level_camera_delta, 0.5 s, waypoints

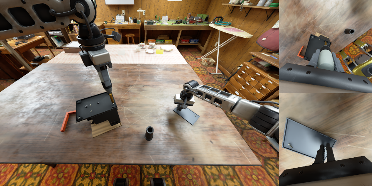R 279 549 377, 0 100 0, -98 0 19, 9. L -133 224 288, 0 100 0, 58 0 -82, 37. Base. Head 0 46. Camera 564, 0 72 70, 100 0 0

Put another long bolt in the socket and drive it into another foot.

R500501500500500500501 L503499498500500501490 B500500500
